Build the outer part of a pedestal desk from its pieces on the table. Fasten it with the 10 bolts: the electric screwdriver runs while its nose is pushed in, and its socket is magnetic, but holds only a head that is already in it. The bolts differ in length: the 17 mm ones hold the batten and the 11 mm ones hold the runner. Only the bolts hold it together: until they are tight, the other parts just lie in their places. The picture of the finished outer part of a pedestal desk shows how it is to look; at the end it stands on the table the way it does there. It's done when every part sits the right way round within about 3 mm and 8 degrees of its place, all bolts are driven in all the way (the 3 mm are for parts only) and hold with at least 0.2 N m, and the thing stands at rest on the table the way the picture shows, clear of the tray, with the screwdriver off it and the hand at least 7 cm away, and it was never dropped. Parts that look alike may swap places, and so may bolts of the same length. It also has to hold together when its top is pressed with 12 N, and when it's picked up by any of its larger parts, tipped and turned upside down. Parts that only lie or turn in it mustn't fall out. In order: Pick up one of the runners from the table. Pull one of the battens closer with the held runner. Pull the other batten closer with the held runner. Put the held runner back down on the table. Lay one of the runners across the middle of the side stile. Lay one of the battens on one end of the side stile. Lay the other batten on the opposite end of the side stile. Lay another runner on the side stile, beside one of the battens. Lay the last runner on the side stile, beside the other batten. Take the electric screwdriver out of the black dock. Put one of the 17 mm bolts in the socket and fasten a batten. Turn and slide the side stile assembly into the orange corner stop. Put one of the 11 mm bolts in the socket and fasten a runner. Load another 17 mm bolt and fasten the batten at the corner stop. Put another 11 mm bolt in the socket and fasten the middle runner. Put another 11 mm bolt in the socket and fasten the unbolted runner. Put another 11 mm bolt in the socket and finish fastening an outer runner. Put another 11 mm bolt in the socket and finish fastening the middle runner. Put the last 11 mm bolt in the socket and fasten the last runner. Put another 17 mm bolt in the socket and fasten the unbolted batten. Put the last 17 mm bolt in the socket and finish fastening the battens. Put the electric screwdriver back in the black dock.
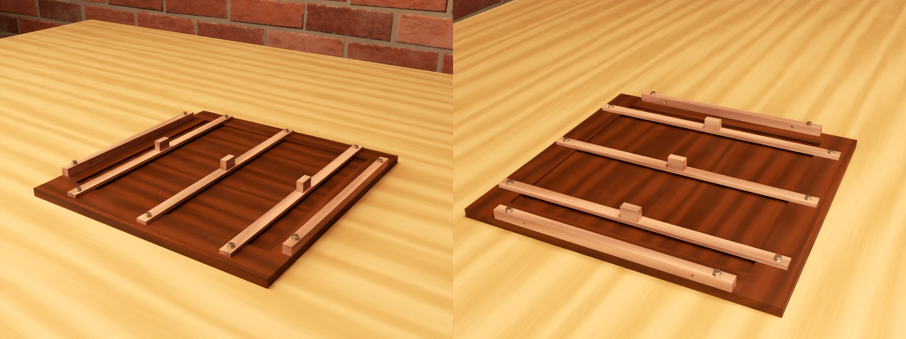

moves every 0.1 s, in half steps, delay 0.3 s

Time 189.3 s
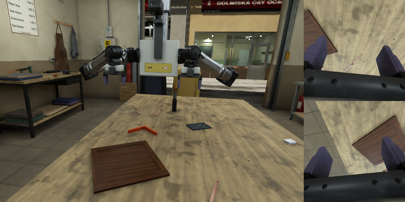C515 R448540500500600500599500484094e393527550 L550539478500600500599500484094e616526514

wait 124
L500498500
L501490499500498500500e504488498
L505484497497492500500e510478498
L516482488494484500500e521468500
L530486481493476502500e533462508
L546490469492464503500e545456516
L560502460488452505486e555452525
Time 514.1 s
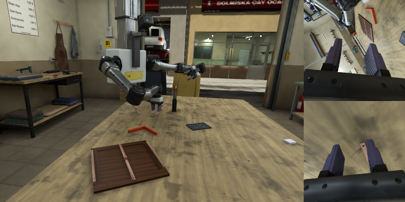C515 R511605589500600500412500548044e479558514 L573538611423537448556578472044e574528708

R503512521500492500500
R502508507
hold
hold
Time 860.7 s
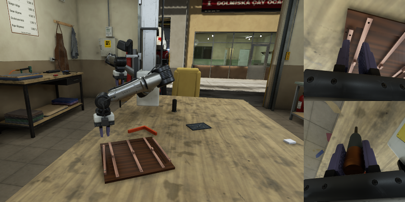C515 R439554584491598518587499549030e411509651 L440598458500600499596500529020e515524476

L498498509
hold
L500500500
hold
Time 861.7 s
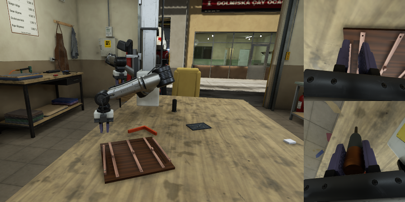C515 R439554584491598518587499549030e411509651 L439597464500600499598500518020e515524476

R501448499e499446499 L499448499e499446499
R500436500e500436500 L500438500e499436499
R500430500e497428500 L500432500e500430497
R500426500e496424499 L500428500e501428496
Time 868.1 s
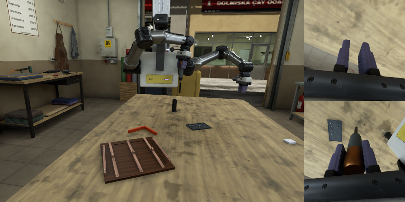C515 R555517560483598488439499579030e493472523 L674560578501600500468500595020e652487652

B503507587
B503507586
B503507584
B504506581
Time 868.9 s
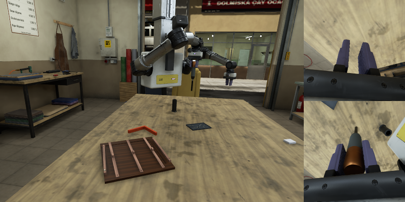C515 R581517584491598482409499542030e544472522 L678560655501600500428500569020e623487710

B503503554
B502503547
B502502540
B502501532
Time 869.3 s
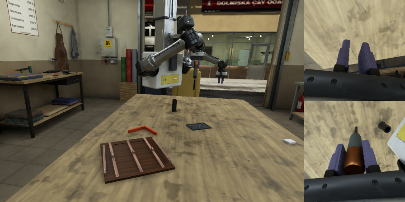C515 R587517595494598480403499525030e561472527 L670560682501600500417500555020e606487726

B502501523
B501500515
hold
hold
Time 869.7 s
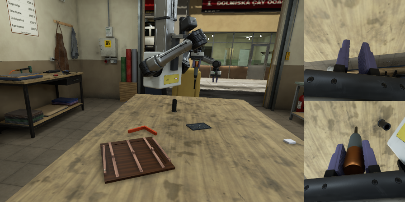C515 R589517601496598480401499515030e570472531 L663560696500600501412500547020e596487733

hold
hold
hold
hold
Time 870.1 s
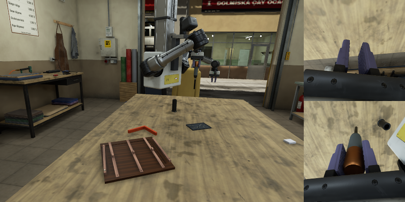C515 R589517601496598480401499514030e571472532 L662560697500600501411500546020e594487734

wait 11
R498498493500504500500 L501502493
R496500483500510497500e482482487 L503504484500502500500
R492500464500520494500e464464474 L506508466500506500500
R490500445498530493500 L510512447500508500500
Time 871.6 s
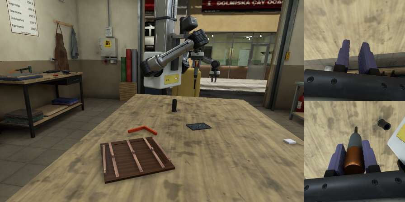C515 R589517601496598480401499514030e571472531 L662560697500600501411500546020e595487734

R486498426499542492500e451474438 L513518428500512500500
R480498411499552489500 L515522414500514500500
R476498401501558487500 L517524405500514500500
R477500399499560489500 L517526403500516500500
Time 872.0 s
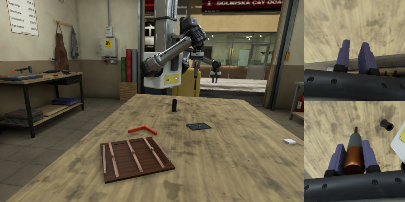C515 R588518593497598480405503530030e563466523 L664562689500600501413500549020e602490733

R477502399499562489500e422486425 L518524401500516500500
R473502401499562486500 L519524400500516500500
R468502400499562486500 L519524400500514500500
R468502400499562486500 L518526398500514500500
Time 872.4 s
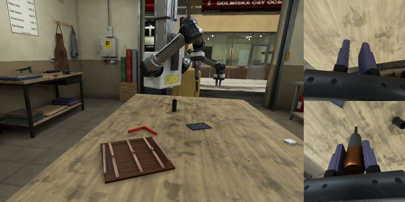C515 R583518573498598481426511566030e548463506 L667567670500600501419500559020e617500728

R468502400501562487500 L517526400499516499500
R467502401501564487500e402508445 L518526398499516499500
R464504402501564487500 L519526400500516500500
R461508402499564486500 L518528401500516500500
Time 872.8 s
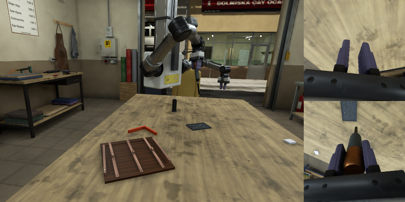C515 R576519552499598482464517592030e529464492 L671572649500600501426500567020e634517718

R457510401501564487500 L517528400500516500500e553572416
R456510402501564487500 L517528400500516500500
R457508403501564487500e395534471 L517524400500516500500
R456510405501564487500 L515526401500514500500
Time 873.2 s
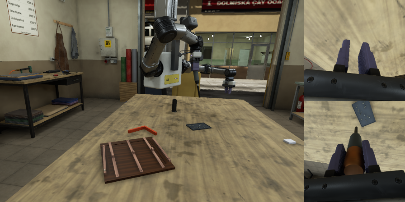C515 R569521532501598482510518598030e508468482 L674578628501600501434500575020e646534702

R453510405501566487500 L517526400499514499500
R452512407502566486500 L519526400499516499500
R449514407502568486500e404552490 L519524400500516500500
R446512407502568486500 L519524400500516500500
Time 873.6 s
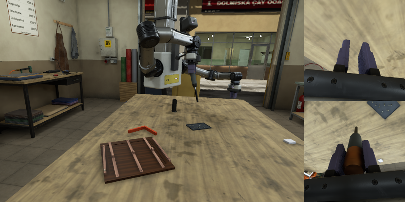C515 R559523512502599483555513583030e487477476 L678583608500600501442499582020e654546683

R444510410501568487500 L519526400500516500500
R442512411501566487500 L519528400499516499500
R442512411502566486500 L518526401499516499500e505506401
R442512411502568486500 L517524403499514499500
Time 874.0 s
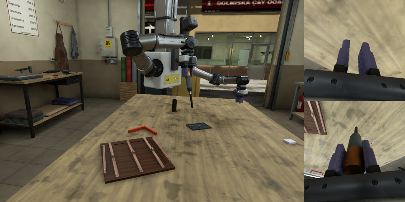C515 R548526493503599484588505547030e467489475 L682588587500600500452500588020e657552661

R439512412503568487500 L515524404500514497500
R437514412503568487500 L514524406499514499500
R434518415503568487500 L513522416500514500500
R436520419502568486500 L513518431500512500500
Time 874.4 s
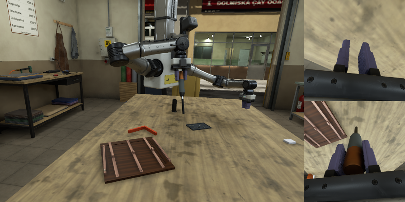C515 R536529475505599484600495501030e453502477 L685593566500600500462500592020e657553640

R434522420502566486500 L510514453499508499500
R431520421503566487500 L507510471499504499500
R429520424505568488500 L503506487
R429520424503568487500
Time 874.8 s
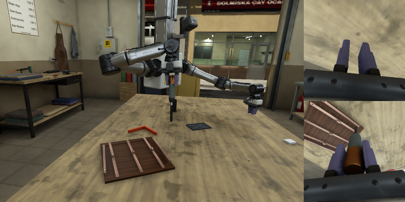C515 R523534458507598484588486454030e442514482 L687598550500600501471499596020e654552624

R427522425503566487500
R426522427503566487500e480534517 L501500501
R423522430505566488500 Le501498501
R421522430505566488500e488526513
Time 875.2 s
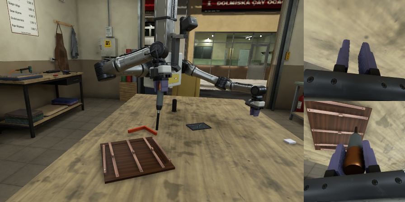C515 R508539442508598484554482418030e436522487 L688599547500600500472500596020e654552622

R419520431505566488500
R421526435505564488500
R420522437505564488500
R418522436505564488500
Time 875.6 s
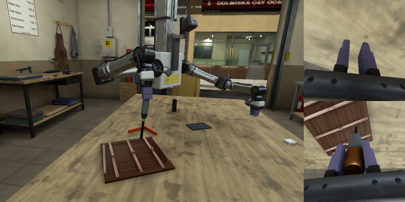C515 R492544428509598484509483402030e432527490 L688599548500600500472500596020e654552622

R418522436505564488500e501504499
R418520438504562490500
R422524444505560491500
R430526449505556491500
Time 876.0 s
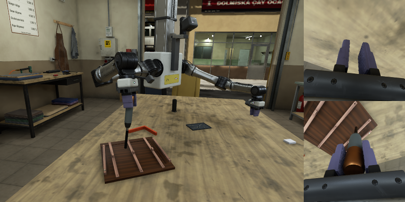C515 R475550415511598485463490408030e431528491 L688599548500600500472500596020e654552622

R446530458502546491500
R460528467501534493500
R476522479501522496500
R491516489501512499500
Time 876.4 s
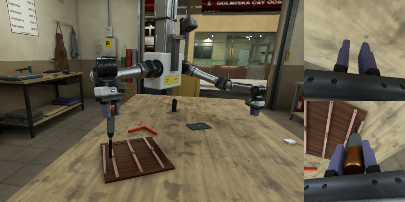C515 R459557405511598485428497431030e433527489 L688599548500600500472500596020e654553622

R498506496
hold
hold
R501498499
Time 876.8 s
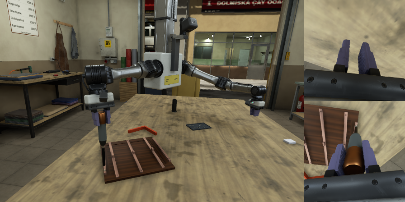C515 R455562401511598484419500442030e434526488 L688599548500600500472500596020e654553622

hold
hold
hold
hold
hold
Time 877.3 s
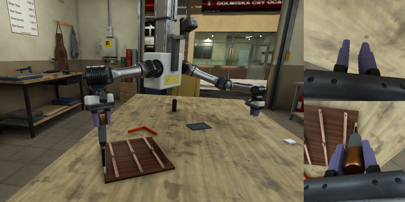C515 R455562401511598484419500442030e434526488 L688599548500600500472500596020e654553622

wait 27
R500500500
R500502500
R501506499
R501510499
R501510499
R500508500
R500504500
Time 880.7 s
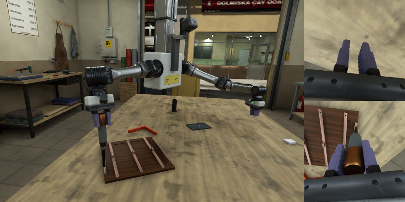C515 R455563401511598484419500442030e434526488 L688599548500600500472500596020e654553622

hold
hold
hold
hold
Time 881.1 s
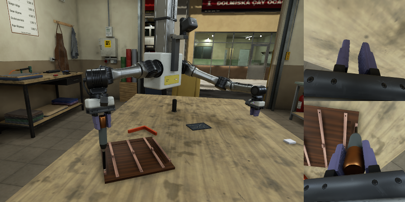C515 R455565401511598484419500442030e433527489 L688599548500600500472500596020e654553622

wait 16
R499500499
hold
R500500500
R500500500
R500502500
R500504500
R500504500
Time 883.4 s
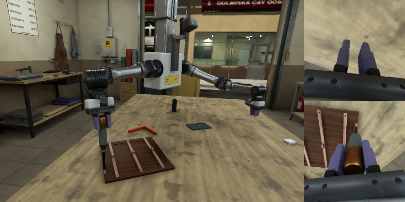C515 R455565401511598484419500442030e433527489 L688599548500600500472500596020e654553622

R500504500
R500504500
R500498500
hold
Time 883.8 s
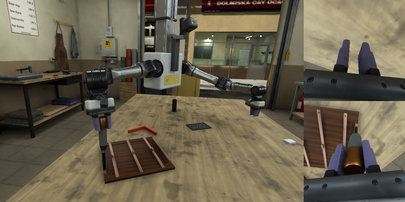C515 R455566401511598484419500442030e433527489 L688599548500600500472500596020e654553622

hold
hold
hold
hold
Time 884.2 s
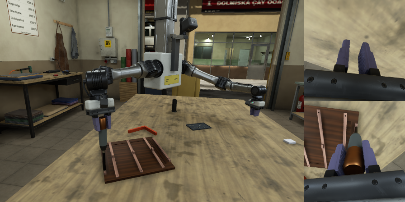C515 R455566401511598484419500442030e433527489 L688599548500600500472500596020e654553622

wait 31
R499502499
R499506499
R500508500
R500506503499498501500
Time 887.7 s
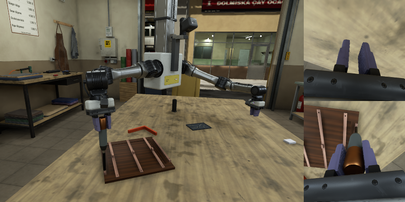C515 R455566401512598484419500442030e433527489 L688599548500600500472500596020e654553622

R499504501499490501500
R497504500500482500500
R499504499500472500500
R500502500500466500500
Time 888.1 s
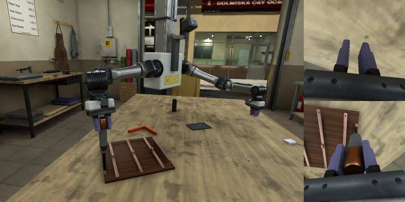C515 R455567401512598484420500439030e433527489 L688599547500600500472500596020e654553622

R500502503499464501500
R500504503497462500500
R499504501500460500500
R500500500500460500500
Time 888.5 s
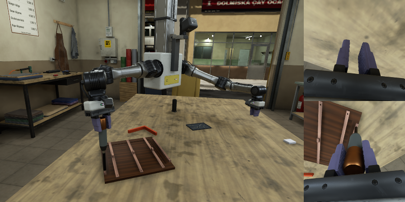C515 R455566401515598488436500423030e434525488 L688599547500600500472500596020e654553622

R501500501499462501500
R501500501499462501500
R500500500500462500500
R500502500500462500500
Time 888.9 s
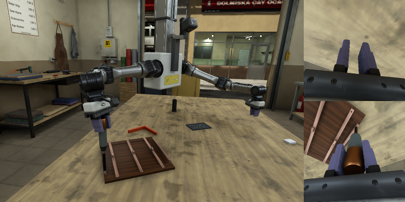C515 R455567402518598492459500409030e436524487 L688599547500600500472500596020e654553622

R501502501500460500500
R500502503499460501500
R499502501500462500500
R499502501500462500500
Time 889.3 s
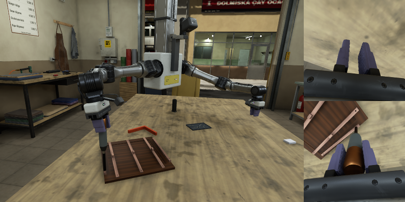C515 R456567402520598498486500401030e438522485 L688599547500600500472500596020e654553622

R500500500500464500500
R501502501499468501500
R501502501499474501500
R499502501499482499500
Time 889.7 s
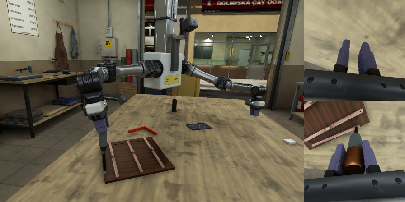C515 R455567402520598503513500401030e441521483 L688599547500600500472500596020e654553622

hold
R500500500
hold
hold
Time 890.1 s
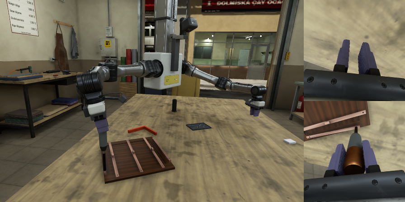C515 R455567402520598505527500404030e442520482 L688599547500600500472500596020e654553622

R501500499500500500500
hold
R500500500
hold
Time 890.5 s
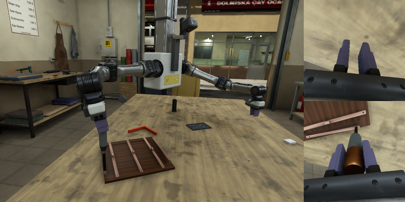C515 R455567402519598505527500404030e442520482 L688599548500600500472500596020e654553622

hold
hold
R500502500
hold
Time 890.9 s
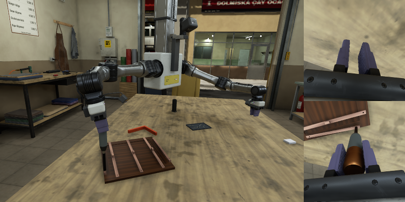C515 R455567403519598505527500404030e442520482 L688599548500600500472500596020e654553622

hold
hold
hold
hold
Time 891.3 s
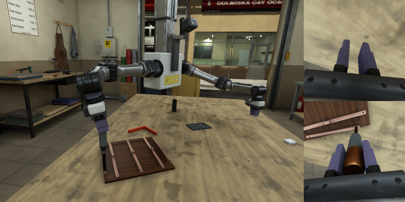C515 R455567402519598506527500404030e442520482 L688599547500600500472500596020e654553622

hold
hold
hold
hold
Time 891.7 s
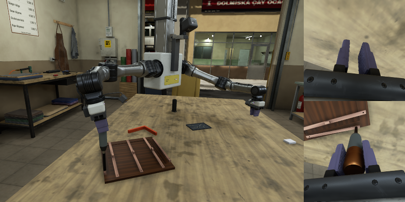C515 R455567402519598505527500404030e442520482 L688599547500600500472500596020e654553622

hold
hold
hold
hold
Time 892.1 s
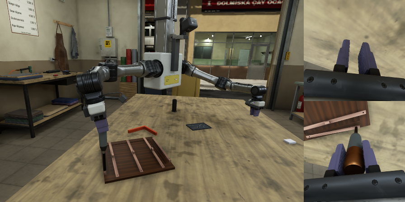C515 R455567402519598505527500404030e442520482 L688599547500600500472500596020e654553622

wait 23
R500500500
hold
R500502500
hold
hold
hold
hold
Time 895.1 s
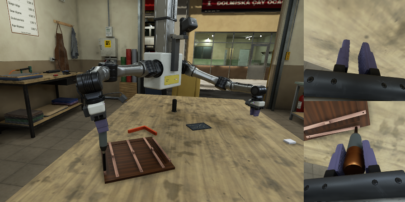C515 R455567402520598506527500404030e442520482 L688599547500600500472500596020e654553622

R500500500
hold
R500502500
hold
R500500500
hold
R500500500500490500500
R500500500500478500500
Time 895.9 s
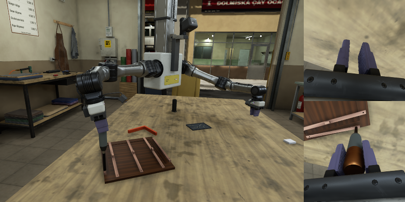C515 R455567402520598506527500404030e442520482 L688599547500600500472500596020e654553622

R501500501500464500500
R501500501499450501500
R500500503500432500500
R499500501500418500500
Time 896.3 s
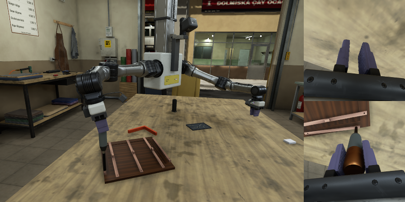C515 R455567403519598508540500408030e444519481 L688599547500600500472500596020e654553622

R499500501500410500500
R497500500500408500500
R497500500500408500500
R497500500500406500500
